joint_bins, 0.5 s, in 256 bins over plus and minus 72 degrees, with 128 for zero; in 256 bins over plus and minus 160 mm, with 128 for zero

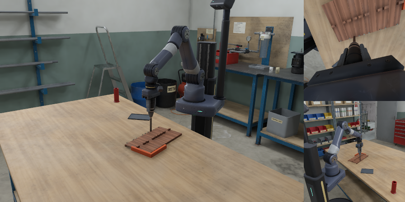R joints 9 41 77 -1 63 -90, 553 -82 154, 0 -1 -100, 99 -16 0, 36. Torso joints 466. Base. Camera 1839 624 660, -84 -46 -30, -48 88 0

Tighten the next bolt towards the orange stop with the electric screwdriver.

128 125 131 128 126 128 2 128 128 128 128
